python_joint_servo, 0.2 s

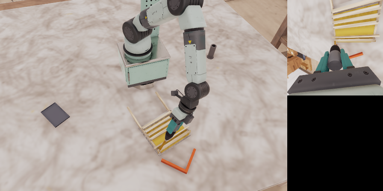R joints -27 41 -21 105 -15 35 3, 496 -16 192, 11 -37 -92, -32 87 -38, 36. Camera 901 -280 1010, -59 19 -78, 30 95 0
arm.servo_j([-0.476, 0.723, -0.370, 1.825, -0.265, 0.609, 0.060])
arm.gripper.move(0.036)

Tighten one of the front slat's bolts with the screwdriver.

arm.servo_j([-0.443, 0.673, -0.322, 1.826, -0.214, 0.645, 0.036])
arm.gripper.move(0.000)
